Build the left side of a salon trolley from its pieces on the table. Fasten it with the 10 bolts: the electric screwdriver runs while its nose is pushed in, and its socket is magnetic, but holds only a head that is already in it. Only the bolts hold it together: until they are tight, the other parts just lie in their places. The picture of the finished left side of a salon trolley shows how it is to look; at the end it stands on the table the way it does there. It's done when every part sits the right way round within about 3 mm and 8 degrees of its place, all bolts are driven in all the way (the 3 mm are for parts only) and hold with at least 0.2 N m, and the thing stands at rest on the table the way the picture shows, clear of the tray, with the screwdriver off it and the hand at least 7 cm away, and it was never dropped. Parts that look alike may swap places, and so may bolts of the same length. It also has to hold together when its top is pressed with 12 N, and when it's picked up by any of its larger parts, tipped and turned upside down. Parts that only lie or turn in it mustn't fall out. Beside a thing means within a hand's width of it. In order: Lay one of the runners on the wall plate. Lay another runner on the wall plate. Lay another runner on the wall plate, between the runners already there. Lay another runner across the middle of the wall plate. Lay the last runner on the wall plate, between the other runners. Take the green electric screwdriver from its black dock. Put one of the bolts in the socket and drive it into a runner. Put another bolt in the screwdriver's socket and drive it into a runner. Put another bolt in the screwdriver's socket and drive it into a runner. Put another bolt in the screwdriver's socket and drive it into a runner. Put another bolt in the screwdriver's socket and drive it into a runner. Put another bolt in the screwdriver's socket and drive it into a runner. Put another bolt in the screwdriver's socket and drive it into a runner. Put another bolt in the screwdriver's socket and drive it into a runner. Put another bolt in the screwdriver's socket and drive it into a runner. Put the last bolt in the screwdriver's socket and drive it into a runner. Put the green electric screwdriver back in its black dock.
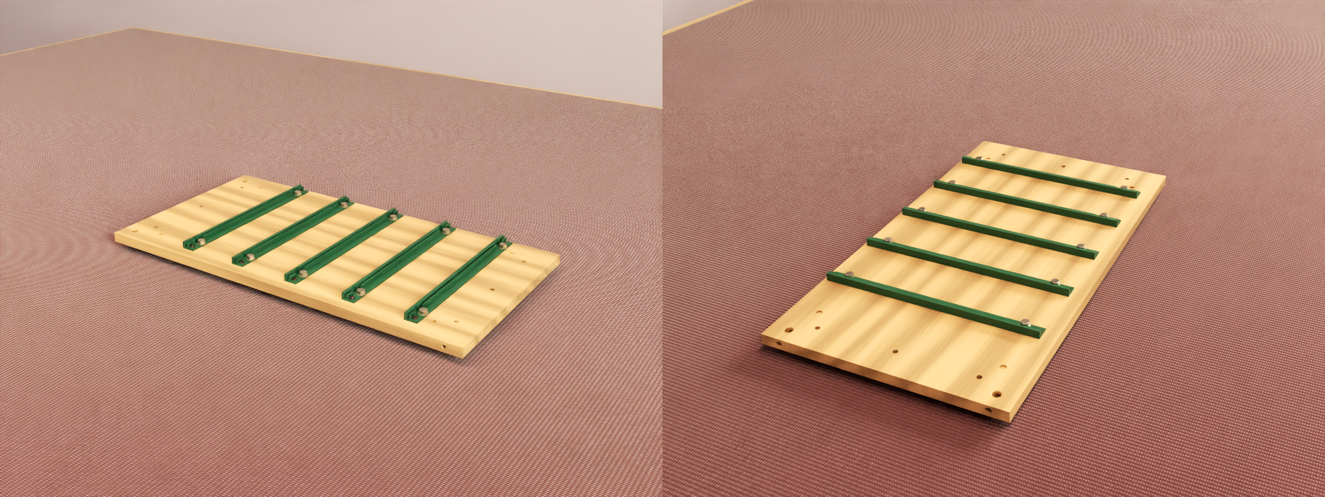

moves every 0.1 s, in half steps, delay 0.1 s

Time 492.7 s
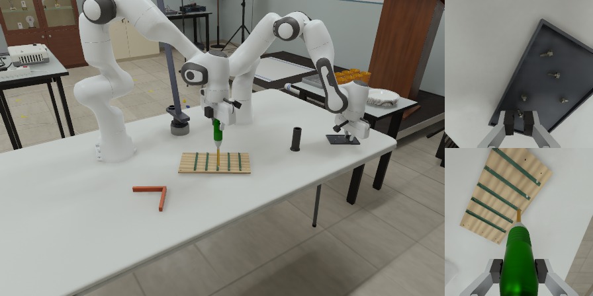C530 R497644543500600499556499417036e398536573 L661694612500600501458499591011e582563644

hold
hold
hold
hold
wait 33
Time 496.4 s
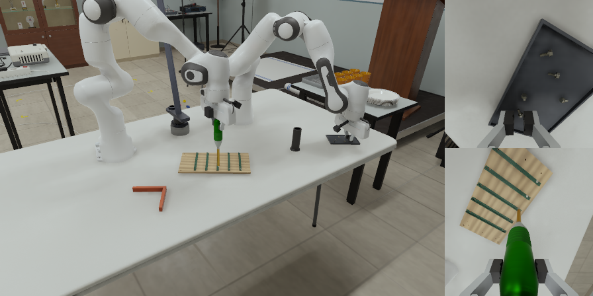C530 R497644543500600499556499417036e398536573 L661694612500600501458499591011e582563644

hold
hold
hold
hold
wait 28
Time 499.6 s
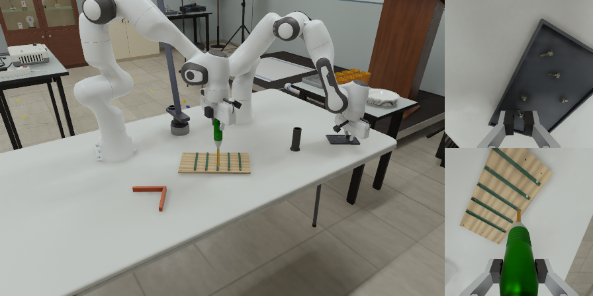C530 R497644543500600499556499417036e398536573 L661694612500600501458499591011e582563644

hold
hold
hold
hold
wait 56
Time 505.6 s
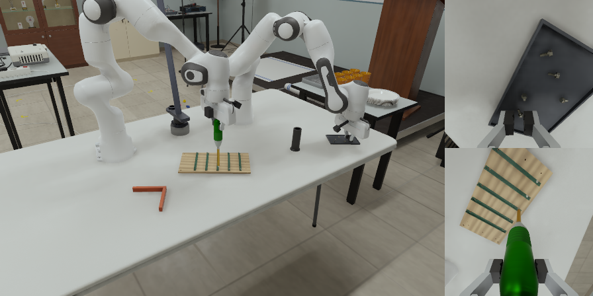C530 R497644543500600499556499417036e398536573 L661694612500600501458499591011e582563644

hold
hold
hold
hold
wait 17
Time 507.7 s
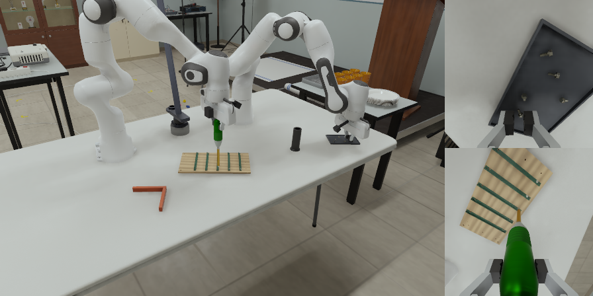C530 R497644543500600499556499417036e398536573 L661694612500600501458499591011e582563644

hold
R501500502 L497500500498498501500
R501504502 L490504501498494501500
R500508503 L487504503498492501500
R498508501 L490504501500494500500
R498506501 L496502501499496498500
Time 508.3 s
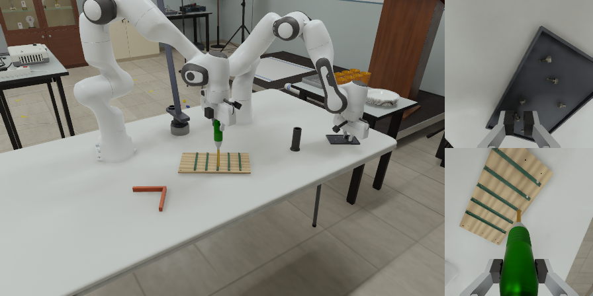C530 R497646544500600499556499417036e398536572 L659694612500600500455500589011e582563645

R500504500 L494506500500496500500
R500504500 L494508502500496500500
R500506500 L497510500
R500506500 L500510500
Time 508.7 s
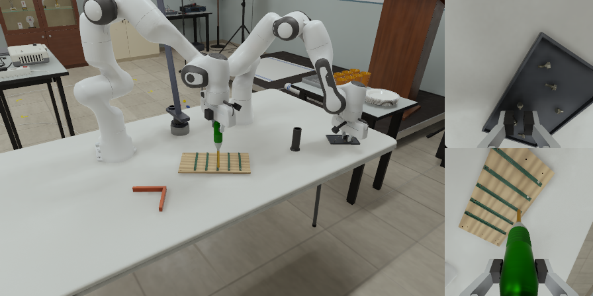C530 R497647544500600499556499417036e399536572 L658695612500600500452500588011e582563644

R500506500 L500508500
R500504500 L500504500500500500497
hold
L500502500
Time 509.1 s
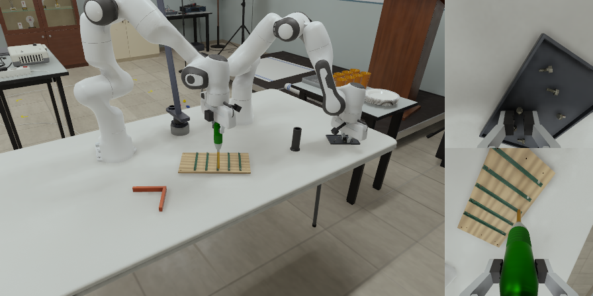C530 R497648544500600499556499417036e400536571 L658697613500600500452500588010e583564644

hold
L497502500
L495502497
L493502495
hold
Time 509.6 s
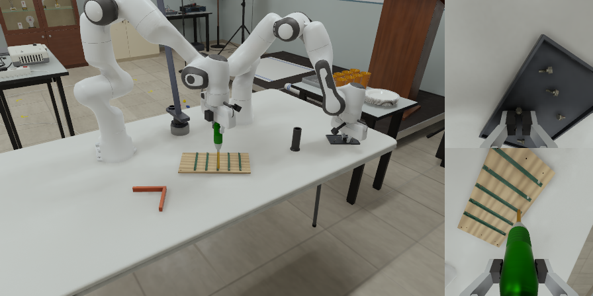C530 R497648544500600499556499417036e400536571 L658697612500600500452500588007e582564644

L499500498500500500504
hold
L501500502
L505500503
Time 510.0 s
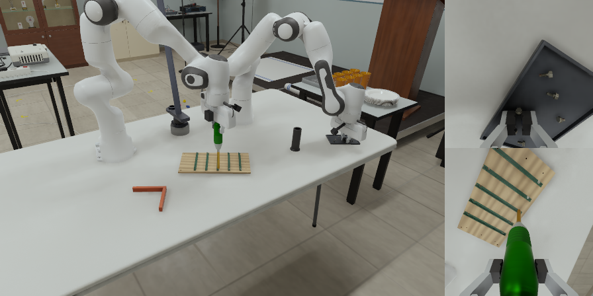C530 R497648544500600499556499417036e400536571 L657697612500600500452500588011e582564644

L510500505
hold
hold
hold
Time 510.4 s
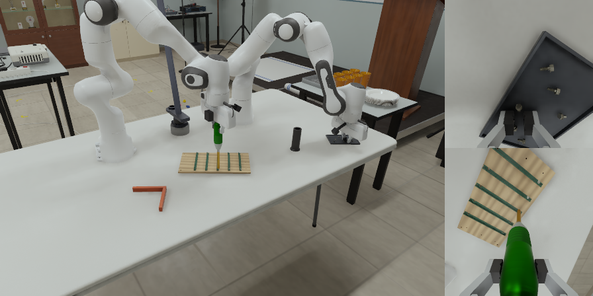C530 R497648544500600499556499417036e400536571 L658697613500600500452500588011e583564644

hold
Le489502481
hold
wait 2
L499500498
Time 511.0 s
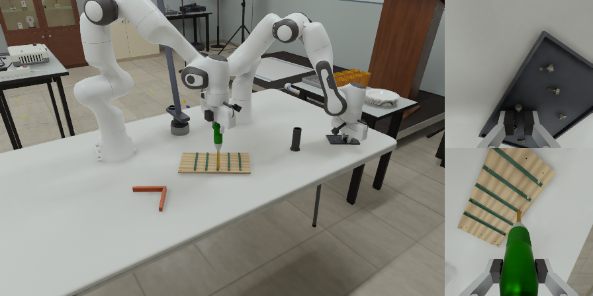C530 R497648544500600499556499417036e400536571 L658697613500600500452500587011e582565642

hold
L500500500
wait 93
R500500500
R500498500
R498496501
hold
R498498501
